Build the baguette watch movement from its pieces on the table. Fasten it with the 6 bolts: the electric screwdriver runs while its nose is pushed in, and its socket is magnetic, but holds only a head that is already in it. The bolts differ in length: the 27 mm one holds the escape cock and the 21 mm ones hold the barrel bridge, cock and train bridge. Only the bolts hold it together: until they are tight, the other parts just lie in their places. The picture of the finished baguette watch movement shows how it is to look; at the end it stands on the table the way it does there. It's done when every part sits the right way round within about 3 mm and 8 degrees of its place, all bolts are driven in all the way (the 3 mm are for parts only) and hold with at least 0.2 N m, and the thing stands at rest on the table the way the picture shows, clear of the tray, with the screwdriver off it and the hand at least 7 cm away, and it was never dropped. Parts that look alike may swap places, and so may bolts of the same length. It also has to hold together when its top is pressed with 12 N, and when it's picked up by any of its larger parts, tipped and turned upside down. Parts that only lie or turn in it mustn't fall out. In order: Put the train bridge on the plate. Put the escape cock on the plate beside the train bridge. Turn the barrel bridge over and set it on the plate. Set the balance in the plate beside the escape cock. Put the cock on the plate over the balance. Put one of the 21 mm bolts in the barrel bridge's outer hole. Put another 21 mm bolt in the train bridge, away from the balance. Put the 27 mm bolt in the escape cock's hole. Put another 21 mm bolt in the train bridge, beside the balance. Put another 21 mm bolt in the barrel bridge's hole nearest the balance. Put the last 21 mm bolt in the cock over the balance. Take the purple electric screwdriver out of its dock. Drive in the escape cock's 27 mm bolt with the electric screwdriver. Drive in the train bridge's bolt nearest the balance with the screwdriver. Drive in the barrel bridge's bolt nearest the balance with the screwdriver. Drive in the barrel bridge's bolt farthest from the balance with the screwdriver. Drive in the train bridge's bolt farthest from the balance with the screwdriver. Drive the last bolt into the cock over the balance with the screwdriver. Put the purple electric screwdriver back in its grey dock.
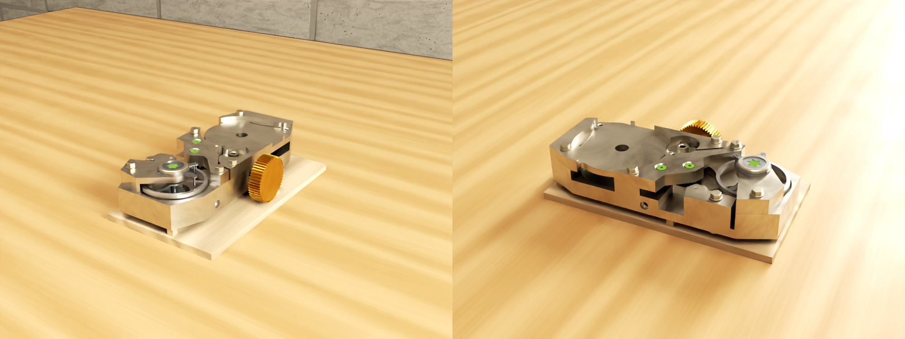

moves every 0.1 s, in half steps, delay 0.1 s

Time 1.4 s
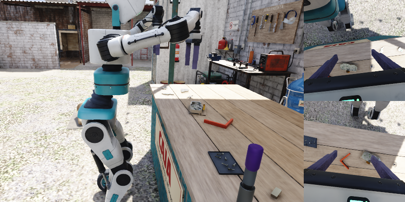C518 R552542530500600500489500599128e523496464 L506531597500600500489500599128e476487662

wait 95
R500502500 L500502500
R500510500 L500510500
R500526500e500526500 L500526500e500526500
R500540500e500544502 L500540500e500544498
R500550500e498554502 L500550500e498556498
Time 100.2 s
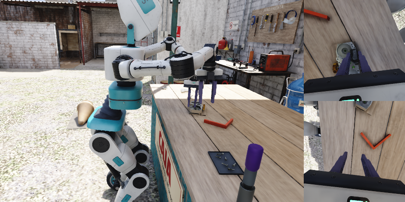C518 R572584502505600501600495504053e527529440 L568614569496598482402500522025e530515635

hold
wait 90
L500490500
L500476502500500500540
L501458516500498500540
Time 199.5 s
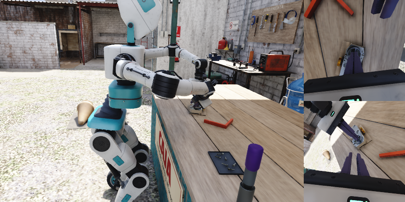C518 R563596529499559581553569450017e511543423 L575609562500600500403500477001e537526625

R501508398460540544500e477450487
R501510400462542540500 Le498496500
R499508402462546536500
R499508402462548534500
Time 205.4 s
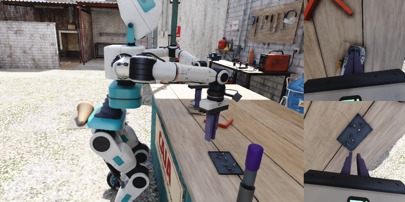C518 R562604439500600500419500441017e491528413 L575611562501600499402500481001e537526626

hold
L502502500
hold
L500502500
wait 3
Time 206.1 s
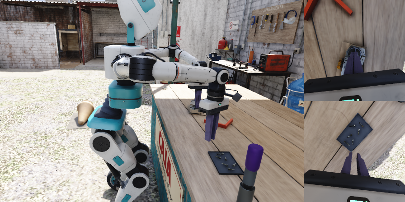C518 R562604439500600500419500441017e491528413 L575612562501600499402500481001e537527626

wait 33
L502500498500502500500
L502500500500502498500
L500500500494502494500
L500498502492500492514
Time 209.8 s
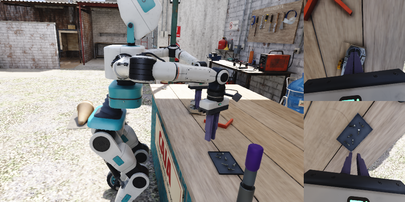C518 R562604439500600500419500441017e491528413 L575612562501600499402501482001e537527626

L500498502494500494513
L500500500
hold
hold
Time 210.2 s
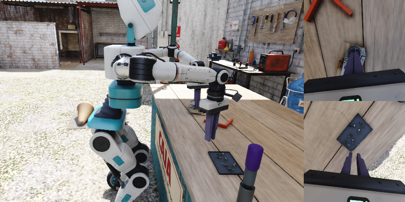C518 R562604439500600500419500441017e491528413 L575612562505600494402504482001e536527630

hold
hold
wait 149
L500490500
L500472502
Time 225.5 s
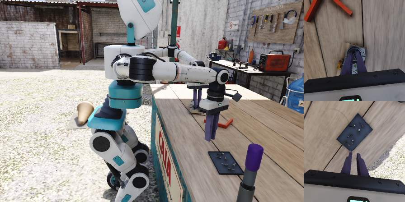C518 R562604439500600500419500441017e491528413 L575612562505600494402504482014e536527630

L495456516500498500530
L486450543500496500500
L479456569500492502500
L476468587500484502500
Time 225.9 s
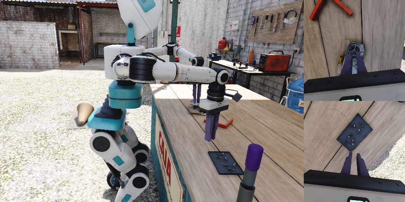C518 R562604439500600500419500441017e491528413 L574604567505600494402504481014e534523635

L475480593498476504500
L473490595498468506500
L473492597500460506500
L475494597500454506500e441496565
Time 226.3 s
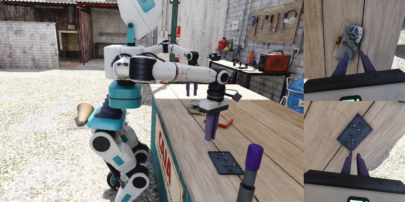C518 R562604439500600500419500441017e491528413 L568599586504600494407501464044e523521652

L475496599500452504500
L473498599500452506500
L473500599500452506500
L473498597500452506500
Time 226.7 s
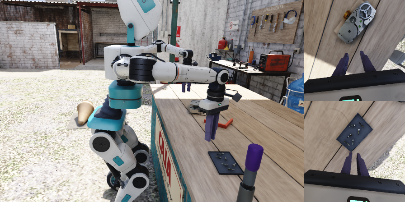C518 R562604439500600500419500441017e491528413 L562598608503600494425498433044e509522666

L473498595500454506500
L473500595500454506500
L475502597500452506500e435514531
Re502492502 L475502599502452504500
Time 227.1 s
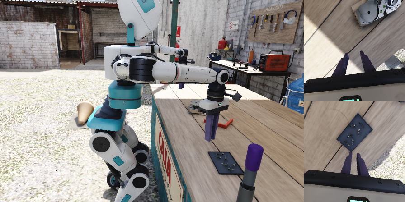C518 R562604439500600500419500441017e491528413 L556597629501600494454495411044e494526676

L473502597502452504500
L475502597502452506500
L475502597502452506500
L473504597502452506500
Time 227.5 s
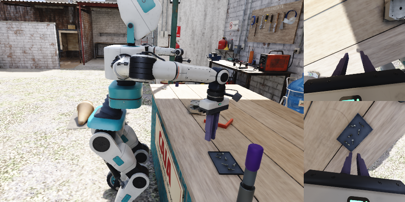C518 R562604439500600500419500441017e491527414 L551598651500600494490494401044e481531682

L471506598502452504500
L469508598502454504500
L471510598502454506500
L473512595502452506500
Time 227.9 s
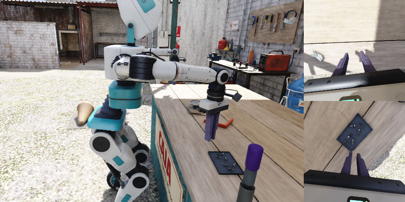C518 R562604439500600500419500441017e491527414 L544599672499600494526495404044e471536684

L475512595502454504500
L473516593504458504500
L471520592504464504500
L473524591502472502500
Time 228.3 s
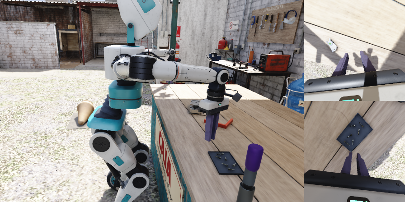C518 R562604439500600500419500441017e491527414 L538602693497600494558497419044e467538684

L474532585502480502500
L478544573502488502500
L487548551
L495542522
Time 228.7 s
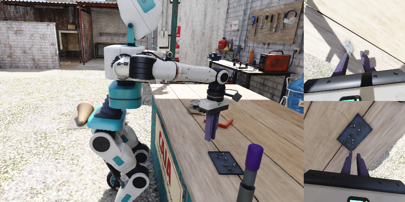C518 R562604439500600500419500441017e491527414 L532609712496600494571499429044e467538684

L498528504
L500512498
hold
L502500500
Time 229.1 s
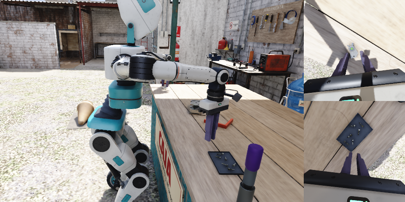C518 R562604439500600500419500441017e491527414 L531616715496600495571499429044e468538684

hold
hold
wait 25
L498510500500498500500
L498518500
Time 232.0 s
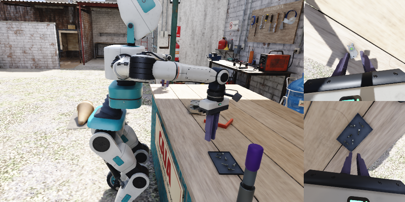C518 R562604439500600500419500441017e491527414 L532616715496600495571499429044e468538684

L498520502
L498518502
L498514500
L498510500
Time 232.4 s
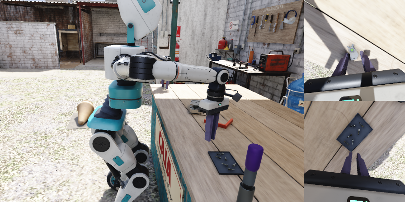C518 R562604439500600500419500441017e491527414 L531620715496600495571499430044e469539684

hold
hold
L502500500500500498460
L500500500500500500460
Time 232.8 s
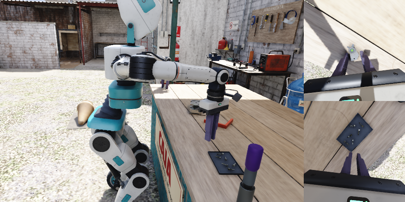C518 R562604439500600500419500441017e491527414 L531621715496600495571499430044e469539684

L500500500500500500460
hold
hold
L500500498500500500490
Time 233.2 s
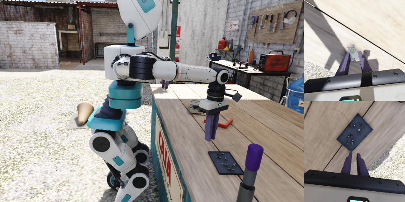C518 R562604439500600500419500441017e491527414 L531621715496600495571499430031e469539684

L500500498500500500490
L500500500500500500490
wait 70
L500494500
L500476500
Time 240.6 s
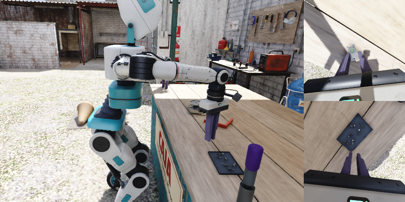C518 R562604439500600500419500441017e491527414 L531621715496600495571499430031e469539684

L502456494
L507440472
L511438447500502500500
L518452423500504500500
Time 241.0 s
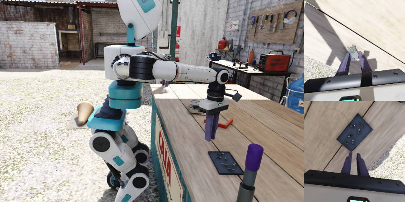C518 R562604439500600500419500441017e491527414 L532612712497600495571499430031e466539684

L523468409500506502500
L527476405500508500500
L527480403498510498500
L523482401498512500500
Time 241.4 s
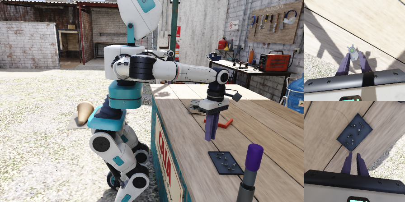C518 R562604439500600500419500441017e491527414 L537604694497600497568500427031e465539684

L523484399498512500500
L525488399498512498500
L525490399500512498500
L523488397500514500500e544480494
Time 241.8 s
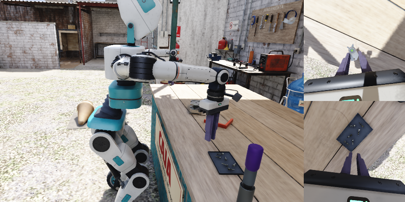C518 R562604439500600500419500441017e492527414 L542601672498600497561499421031e469537684

L523488395500514500500
L525490397498512498500
L527494399498512498500e559476483
L527494401500514498500
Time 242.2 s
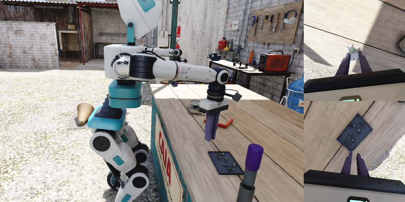C518 R562604439500600500419500441017e492527414 L547598649498600498553499415031e481533682

L527494401500512498500
L523496399500512498500
L525498401500514498500
L525500403500514498500e572478454
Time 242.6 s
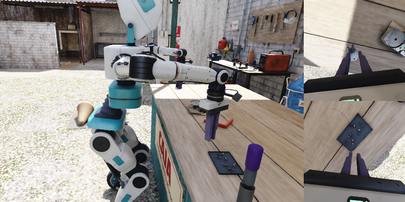C518 R562604439500600500419500441017e492527414 L553597627499600498545499411031e496528676

L525500403500512498500
L525498401500512498500
L525498399500512498500
L525500401500512498500
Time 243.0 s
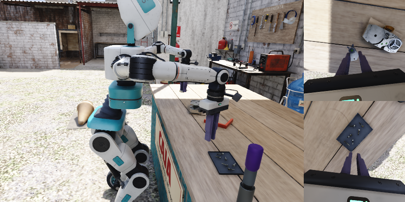C518 R562604439500600500419500441017e491528414 L558597605500600499536500407031e513524664

L523502401500512498500e560488427
L523504399500512500500
L525506399500510498500
L527510399498508498500
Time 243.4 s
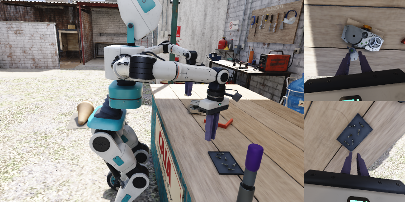C518 R562604439500600500419500441017e492527414 L564598583500600500527500404031e527522647

L527518407498506498500
L522530427
L514540451
L507538478
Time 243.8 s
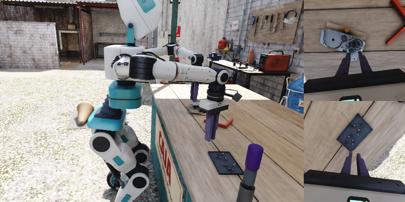C518 R562604439500600500419500441017e492527414 L569602563500600500523500403031e536524629

L504528496
L502514502
hold
hold
